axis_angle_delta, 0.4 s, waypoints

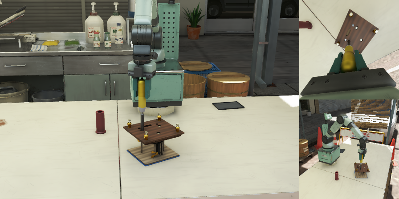R 496 -109 256, 0 0 -100, 42 91 0, 35. Camera 1838 -210 707, -94 9 -33, 9 100 1

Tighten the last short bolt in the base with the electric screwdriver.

position: 0.0 0.0 -0.5; rotation: -0.18 -0.97 -0.14 0.2; gripper: 0.0
